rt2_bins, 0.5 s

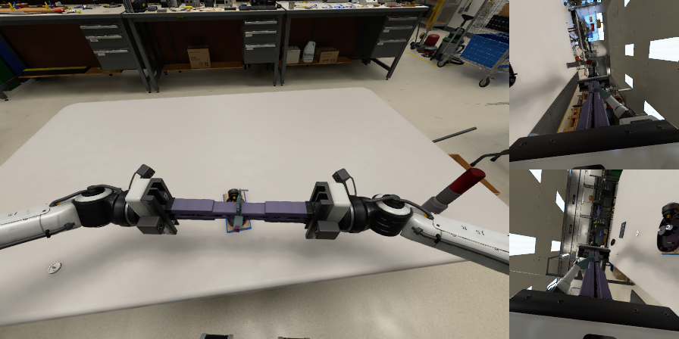R 339 22 200, 0 100 0, -1 0 -100, 3. L 340 53 200, 0 -100 0, 0 0 100, 3. Base. Head 2 47. Camera 149 3 522, 68 2 -73, 3 -100 0

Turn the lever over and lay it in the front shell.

0 128 124 128 128 128 128 226 128 130 128 128 128 128 255 128 128 128 128 128
